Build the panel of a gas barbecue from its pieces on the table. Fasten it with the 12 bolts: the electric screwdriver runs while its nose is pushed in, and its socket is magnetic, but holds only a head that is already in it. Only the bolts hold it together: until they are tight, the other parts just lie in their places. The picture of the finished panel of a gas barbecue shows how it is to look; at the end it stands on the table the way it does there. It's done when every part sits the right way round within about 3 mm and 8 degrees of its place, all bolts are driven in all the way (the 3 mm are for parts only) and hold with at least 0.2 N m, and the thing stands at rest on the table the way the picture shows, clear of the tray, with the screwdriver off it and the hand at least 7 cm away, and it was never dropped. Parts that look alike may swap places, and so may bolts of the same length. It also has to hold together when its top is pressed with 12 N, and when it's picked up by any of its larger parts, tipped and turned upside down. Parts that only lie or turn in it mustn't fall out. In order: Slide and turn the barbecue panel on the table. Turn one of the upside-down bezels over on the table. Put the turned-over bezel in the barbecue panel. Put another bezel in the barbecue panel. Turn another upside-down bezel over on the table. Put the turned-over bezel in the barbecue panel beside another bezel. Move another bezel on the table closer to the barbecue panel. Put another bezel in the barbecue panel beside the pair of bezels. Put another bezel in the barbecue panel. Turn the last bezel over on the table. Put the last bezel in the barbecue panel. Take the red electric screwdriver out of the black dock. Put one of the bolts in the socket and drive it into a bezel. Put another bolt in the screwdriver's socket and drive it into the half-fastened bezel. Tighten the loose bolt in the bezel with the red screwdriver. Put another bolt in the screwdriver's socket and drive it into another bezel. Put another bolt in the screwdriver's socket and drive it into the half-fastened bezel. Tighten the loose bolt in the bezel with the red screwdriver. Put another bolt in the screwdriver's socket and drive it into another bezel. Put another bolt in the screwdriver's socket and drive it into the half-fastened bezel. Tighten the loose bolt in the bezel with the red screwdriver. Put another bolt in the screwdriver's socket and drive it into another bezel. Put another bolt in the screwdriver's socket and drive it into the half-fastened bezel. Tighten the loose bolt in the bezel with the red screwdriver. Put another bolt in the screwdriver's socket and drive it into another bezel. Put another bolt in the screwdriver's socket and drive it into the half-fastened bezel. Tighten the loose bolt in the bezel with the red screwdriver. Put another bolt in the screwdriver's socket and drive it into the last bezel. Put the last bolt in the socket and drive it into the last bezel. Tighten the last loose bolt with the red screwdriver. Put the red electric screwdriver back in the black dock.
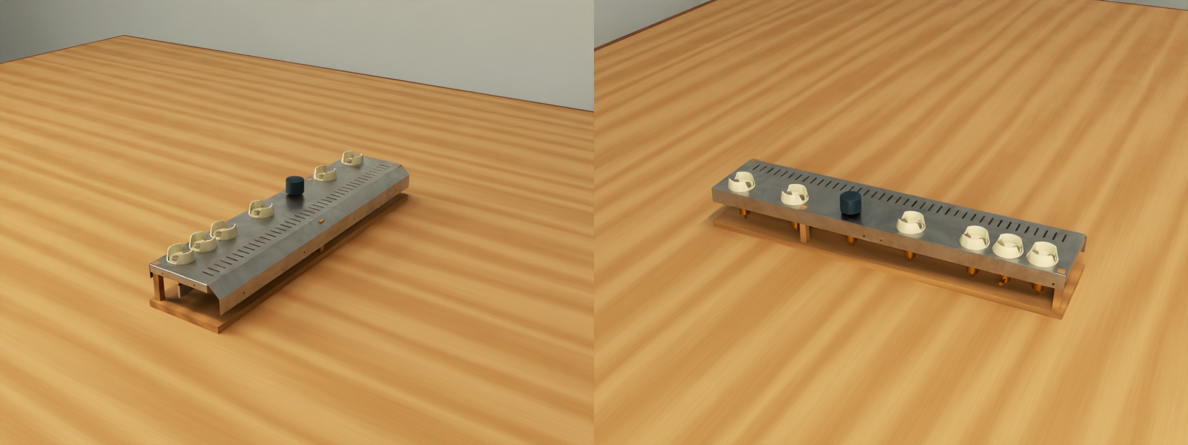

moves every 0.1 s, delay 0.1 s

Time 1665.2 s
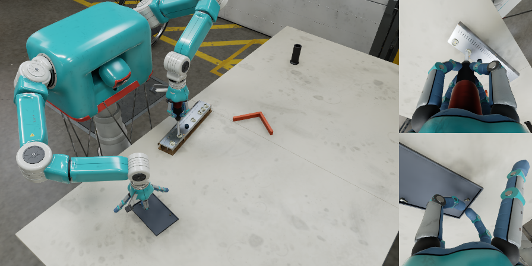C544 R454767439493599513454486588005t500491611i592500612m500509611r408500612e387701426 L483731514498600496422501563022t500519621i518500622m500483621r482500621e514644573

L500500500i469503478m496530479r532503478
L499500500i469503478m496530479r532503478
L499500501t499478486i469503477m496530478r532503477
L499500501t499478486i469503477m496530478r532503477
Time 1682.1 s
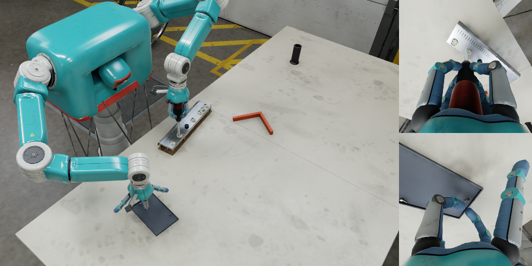C544 R454767439493599513454486588005t500491611i592500612m500509611r408500612e387701426 L484732514498600496422501563022t500519621i518500622m500483621r482500621e514644573

Lt499478486i469502478m496530479r532502477
L499500500t499478486i469502478m496530479r532502477
L499501500t499478486i469502478m496530479r532502477e498498497
L500502501t499478486i469502478m496530479r532502477
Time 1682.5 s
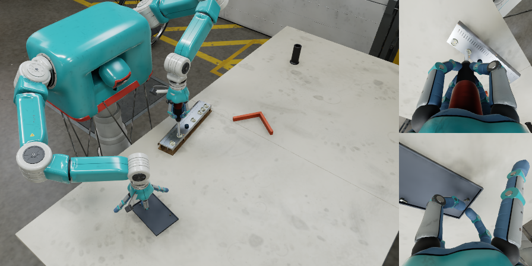C544 R454767439493599513454486588005t500491611i592500612m500509611r408500612e387701426 L484732514498600496422501563022t500519621i518500622m500483621r482500621e514644573

L499503501t499478486i469502478m496530479r532502477
L499504501t499478486i469502478m496530479r532502477
Lt499478486i469502478m496530479r532502478
Lt499478486i469502478m496530479r532502477
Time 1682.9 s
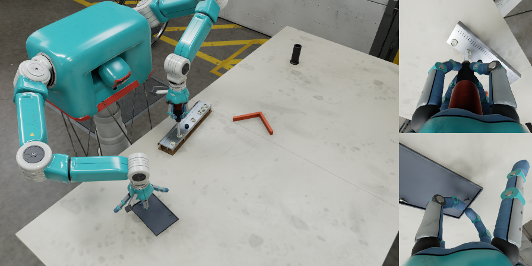C544 R454767439493599513454486588005t500491611i592500612m500509611r408500612e387701426 L484733514498600496422501563022t500519621i518500622m500483621r482500621e514644572

L500502501t499478486i469502478m496530479r532502477
L500503501t499478486i469502478m496530479r532502477
Lt499478486i469502478m496530479r532502477
Lt499478486i469502478m496530479r532502478
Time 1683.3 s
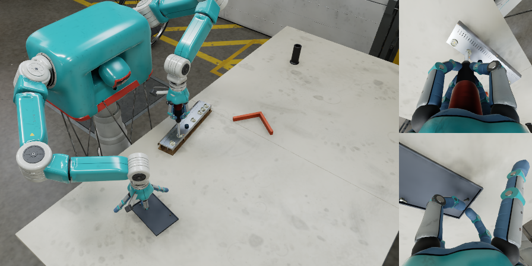C544 R454767439493599513454486588005t500491611i592500612m500509611r408500612e387701426 L484734514498600496422501563022t500519621i518500622m500483621r482500621e514644572

L499502501t499478486i469502478m496530479r532502478
Lt499478486i469502478m496530479r532502477
Lt499478486i469502478m496530479r532502477
Lt499478486i469502478m496530479r532502478
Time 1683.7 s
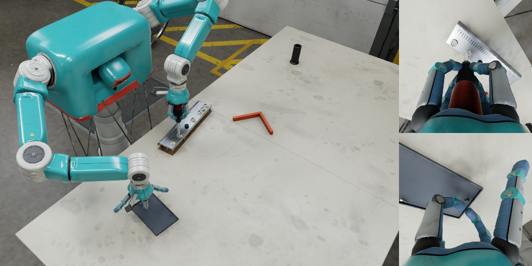C544 R454767439493599513454486588005t500491611i592500612m500509611r408500612e387701426 L484734514498600496422501563022t500519621i518500622m500483621r482500621e514644572

L500502501t499478486i469502478m496530479r532502478
Lt499478486i469502478m496530479r532502477
Lt499478486i469502478m496530479r532502477
L499502501t499478486i469502478m496530479r532502478
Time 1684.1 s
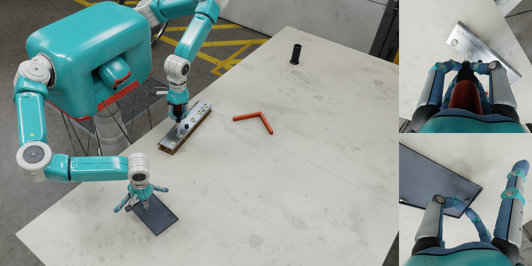C544 R454767439493599513454486588005t500491611i592500612m500509611r408500612e387701426 L484734514498600496422501563022t500519621i518500622m500483621r482500621e514644572

Lt499478486i469502478m496530479r531502479
Lt499478486i469502478m496530479r532502477
Lt499478486i469502478m496530479r532502477
Lt499478486i469502478m496530479r532502477
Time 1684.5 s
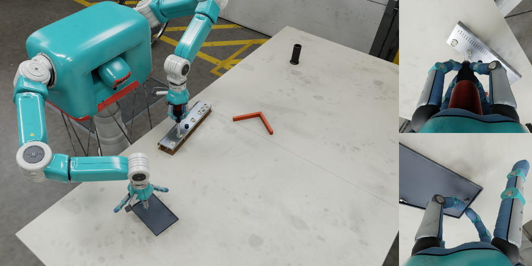C544 R454767439493599513454486588005t500491611i592500612m500509611r408500612e387701426 L483734514498600496422501563022t500519621i518500622m500483621r482500621e514644572

Lt499478486i469502478m496530479r532502478
Lt499478486i469502478m496530479r532502478
Lt499478486i469502478m496530479r532502478
Lt499478486i469502478m496530479r532502477
